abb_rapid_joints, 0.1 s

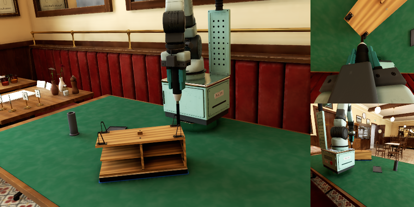R joints -24 14 7 122 -4 44 20, 327 155 295, 1 -1 -100, 24 -97 2, 33. Camera 1178 846 573, -69 -66 -30, -67 74 -8
MoveAbsJ [-23.9,14.1,7.0,122.0,-3.7,44.1,19.7], vmax, fine, tool0;
g_MoveTo 33.0;

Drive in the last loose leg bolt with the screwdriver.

MoveAbsJ [-24.2,14.4,6.9,121.4,-4.0,45.0,20.1], vmax, fine, tool0;
g_MoveTo 0.4;
